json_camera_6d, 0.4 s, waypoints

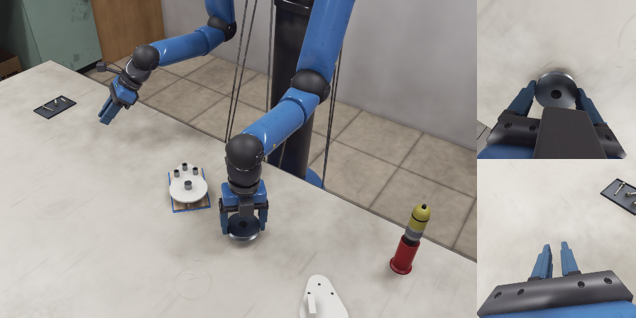R -400 -125 1310, -62 73 30, -37 -60 71, 21. L 11 156 1032, -1 76 65, -99 9 -11, 78. Base. Camera 818, 0 -76 -65
{"right": {"position": [-0.400, -0.125, 1.310], "rotation": [-0.695, -0.328, -0.639, -0.367, -0.603, 0.709], "gripper": 0.021}, "left": {"position": [0.011, 0.156, 1.032], "rotation": [0.143, 0.639, -0.756, -0.990, 0.088, -0.113], "gripper": 0.078}, "base": [0.000, 0.000, 0.000]}

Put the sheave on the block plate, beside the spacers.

{"right": {"position": [-0.400, -0.126, 1.310], "rotation": [-0.695, -0.329, -0.639, -0.367, -0.602, 0.709], "gripper": 0.021}, "left": {"position": [-0.035, 0.098, 1.040], "rotation": [0.143, 0.639, -0.755, -0.990, 0.089, -0.112], "gripper": 0.068}, "base": [0.000, 0.000, 0.000]}
